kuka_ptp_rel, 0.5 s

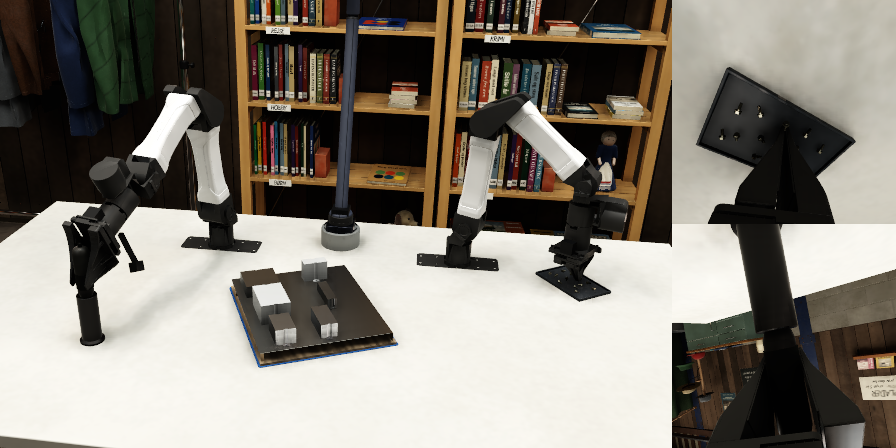R joints -15 9 114 -8 91 0, 544 -429 134, 87 -24 -43, 27 96 0, 33. L joints -71 5 124 51 88 -107, 118 581 16, 3 -1 -100, 59 81 1, 1. Camera 1689 208 791, -91 -12 -40, -14 99 2

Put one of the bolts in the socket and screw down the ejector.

R: GRIP(22.6)
L: PTP_REL {A1 -0.02, A2 -0.75, A3 -1.85, A4 2.74, A5 0.00, A6 0.00}
L: GRIP(0.0)
